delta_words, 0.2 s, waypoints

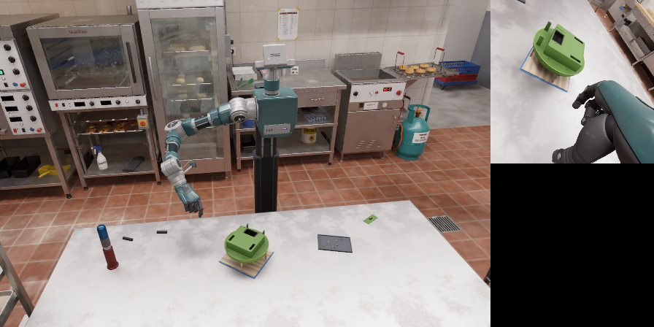R -246 907 1160, 1 100 0, 72 -1 -69, 46, tips 15 5 125, 15 88 123, 6 44 74, -10 41 66, -21 39 59. Base. Camera 1069, -1 50 87, 100 2 0

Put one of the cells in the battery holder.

R left 52 down 8 away 10 cw 9 close 5t500501496i500489485m500500500r500500500l500500500 B500500500
